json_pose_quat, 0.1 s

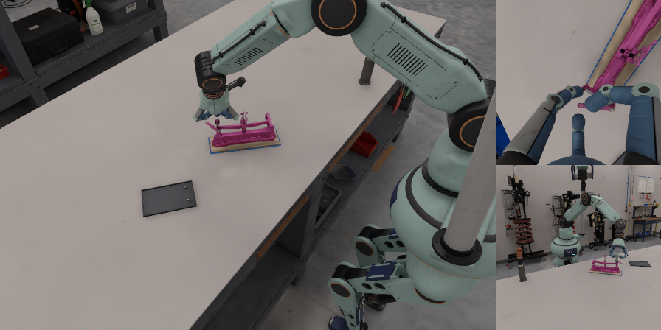R 616 111 105, 29 -34 -89, -57 69 -45, 10, tips 0 0 147, 17 9 108, -17 10 108. Base. Camera -14 779 836, 42 -55 -73, -80 -60 -1
{"arm": {"position": [0.616, 0.111, 0.105], "rotation": [0.078, -0.331, 0.915, -0.216], "gripper": 0.010, "thumb": [0.000, 0.000, 0.147], "index": [0.017, 0.009, 0.108], "middle": [-0.017, 0.010, 0.108]}, "base": [0.000, 0.000, 0.000]}

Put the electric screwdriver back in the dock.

{"arm": {"position": [0.616, 0.111, 0.111], "thumb": [0.000, 0.001, 0.147], "index": [0.017, 0.009, 0.109], "middle": [-0.017, 0.010, 0.109]}}
